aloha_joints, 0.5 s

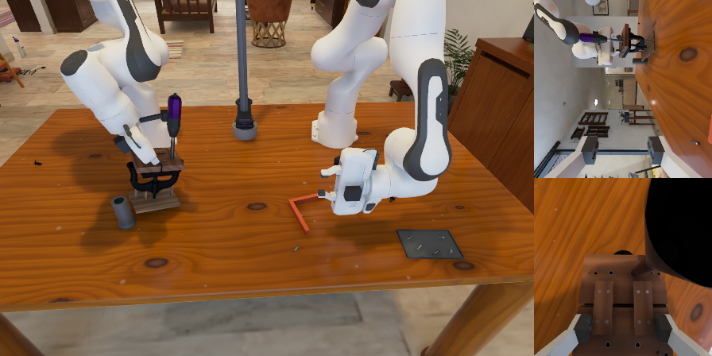R joints 35 -19 -27 163 19 41 -121, 383 -261 179, -15 33 -93, 90 44 1, 64. L joints -3 29 -3 132 85 94 -71, 512 200 151, 0 -100 0, 0 0 -100, 52. Camera 1118 3 669, -78 6 -63, 7 100 1
[-0.051, 0.505, -0.060, 2.308, 1.485, 1.634, -1.243, 0.65, 0.610, -0.334, -0.471, 2.849, 0.324, 0.708, -2.115, 0.81]

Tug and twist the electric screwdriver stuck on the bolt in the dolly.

[-0.050, 0.505, -0.060, 2.308, 1.485, 1.634, -1.243, 0.65, 0.635, -0.304, -0.484, 2.861, 0.361, 0.692, -2.148, 0.68]
